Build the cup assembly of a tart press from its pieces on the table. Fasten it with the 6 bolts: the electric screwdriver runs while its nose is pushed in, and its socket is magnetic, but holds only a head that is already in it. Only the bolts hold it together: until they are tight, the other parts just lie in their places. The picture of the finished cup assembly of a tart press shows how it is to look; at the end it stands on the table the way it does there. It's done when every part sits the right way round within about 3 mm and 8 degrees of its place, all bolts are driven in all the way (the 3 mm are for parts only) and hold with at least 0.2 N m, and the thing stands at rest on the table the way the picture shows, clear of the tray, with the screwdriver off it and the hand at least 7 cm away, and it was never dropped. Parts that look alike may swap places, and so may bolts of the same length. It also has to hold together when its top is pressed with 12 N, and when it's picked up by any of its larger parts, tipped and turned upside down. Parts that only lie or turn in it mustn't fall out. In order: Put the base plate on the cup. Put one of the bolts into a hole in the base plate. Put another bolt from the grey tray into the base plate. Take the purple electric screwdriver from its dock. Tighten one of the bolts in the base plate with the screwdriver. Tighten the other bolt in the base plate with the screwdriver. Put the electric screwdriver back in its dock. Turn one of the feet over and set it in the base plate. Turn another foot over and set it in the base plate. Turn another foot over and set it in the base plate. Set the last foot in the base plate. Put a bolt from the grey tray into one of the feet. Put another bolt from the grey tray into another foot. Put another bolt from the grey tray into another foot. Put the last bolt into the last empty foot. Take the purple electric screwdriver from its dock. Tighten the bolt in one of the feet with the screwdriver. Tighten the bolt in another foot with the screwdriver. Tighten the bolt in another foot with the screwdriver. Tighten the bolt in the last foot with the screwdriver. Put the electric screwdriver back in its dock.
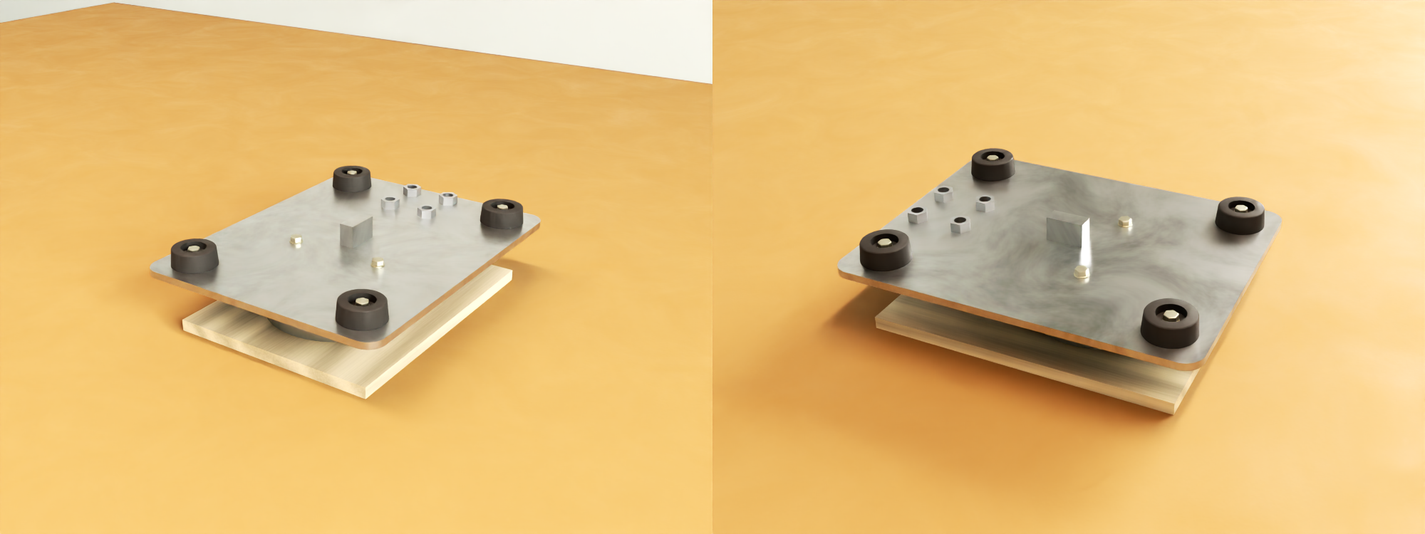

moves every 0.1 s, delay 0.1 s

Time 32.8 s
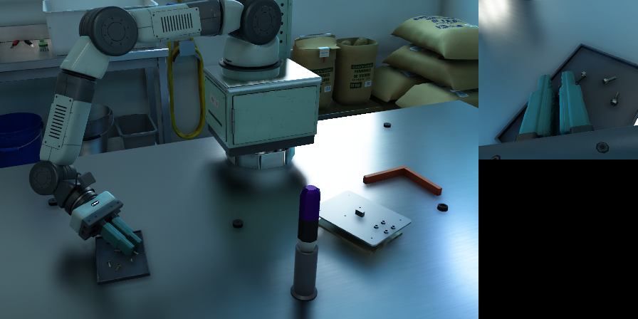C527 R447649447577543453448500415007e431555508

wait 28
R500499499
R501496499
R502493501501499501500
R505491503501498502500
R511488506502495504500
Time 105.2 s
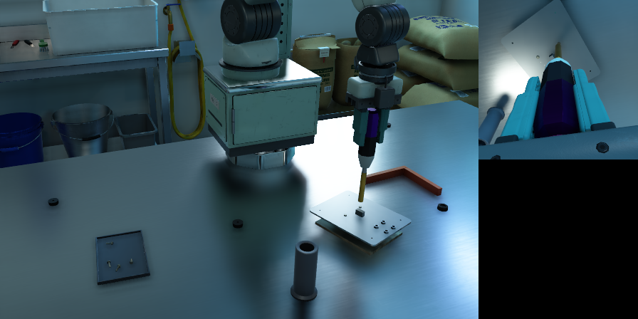C527 R564603474500600500596500529033e535481517

R484480475500507500500
R477481465500510500500
R472485459500511500500
R470488454500512500500
R471490454500512500500
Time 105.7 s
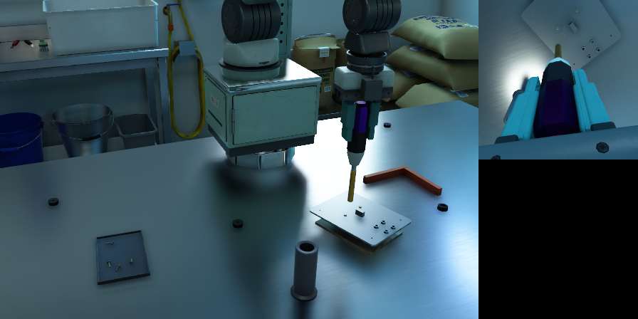C527 R552595457500600500599500512033e529482513

R470490454500512500500
R470492455500512500500
R476493463499510500500
R484495475499506500500
R486495477499505500500
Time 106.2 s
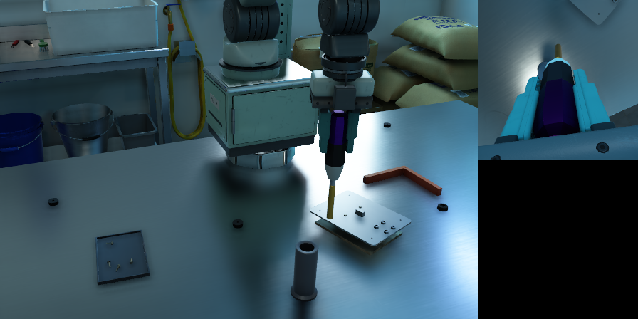C527 R539592437500600500600500494033e525488503

R483495472500507500500
R477494465500509500500
R476495462500510500500
R480506469500508500500
R488523482500505500500
